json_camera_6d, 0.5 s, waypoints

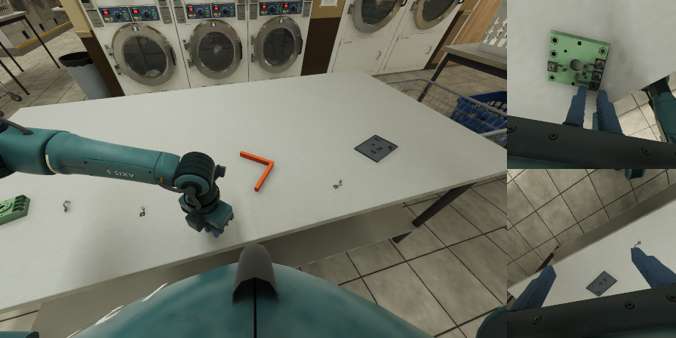R 456 -88 278, 0 69 72, -100 0 1, 110. L -103 153 486, -1 70 72, 86 37 -34, 17. Base. Head 0 46. Camera 484, 0 -69 -72
{"right": {"position": [0.456, -0.088, 0.278], "rotation": [-0.007, 0.721, -0.693, -1.000, -0.005, 0.006], "gripper": 0.110}, "left": {"position": [-0.103, 0.153, 0.486], "rotation": [0.502, -0.619, 0.604, 0.865, 0.366, -0.344], "gripper": 0.017}, "base": [0.000, 0.000, 0.000], "head": [0.006, 0.804]}

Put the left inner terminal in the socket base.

{"right": {"position": [0.456, -0.088, 0.278], "rotation": [-0.007, 0.721, -0.693, -1.000, -0.005, 0.006], "gripper": 0.110}, "left": {"position": [-0.129, 0.112, 0.452], "rotation": [0.552, -0.595, 0.584, 0.834, 0.401, -0.380], "gripper": 0.017}, "base": [0.000, 0.000, 0.000], "head": [0.006, 0.804]}
